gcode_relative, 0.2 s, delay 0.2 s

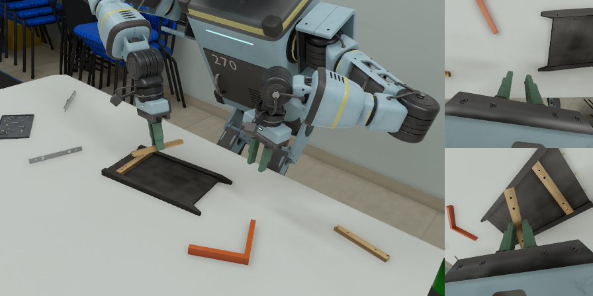R 487 35 862, 4 27 -96, -37 -89 -26, 15. L 399 283 880, 0 -11 -99, -14 -98 11, 26. Base. Camera 1223 771 1461, -70 -51 -50, -62 78 8

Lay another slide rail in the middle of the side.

T1 G91 G1 X-2.6 Y1.7 Z-14.2 A-5.9 B-0.8 C10.8 S0.4
T2 G91 G1 X-0.5 Y1.2 Z-0.5 A0.2 B-0.1 C-0.5 S26.2
